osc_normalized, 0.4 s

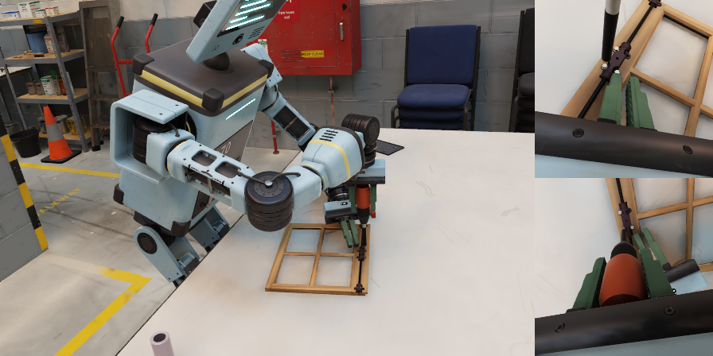R 494 -38 150, 0 1 -100, -98 -21 0, 38. L 458 -24 26, 42 -71 -56, -86 -51 0, 7. Base. Camera 775 -1096 755, -41 81 -42, 91 41 -11

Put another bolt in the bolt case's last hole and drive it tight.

[-0.006, -0.001, 0.036, 0.000, 0.000, 0.000, 1.00, 0.000, 0.000, 0.000, 0.000, 0.000, 0.000, 0.84, 0.000, 0.000, 0.000]
